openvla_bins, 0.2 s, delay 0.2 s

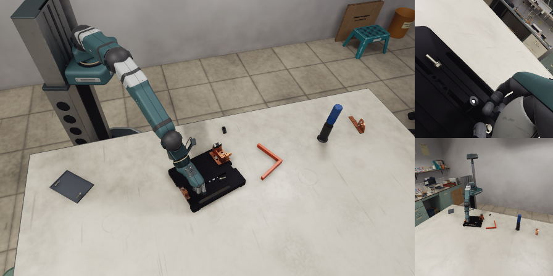R -41 202 1174, 4 64 77, 59 60 -53, 7, tips 18 31 106, 18 63 108, 6 44 74. Base. Camera 1047, 0 -65 -76

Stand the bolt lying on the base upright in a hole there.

125 122 118 128 129 129 18 128 128 128 128 128 128 128 128 128 128 128 128
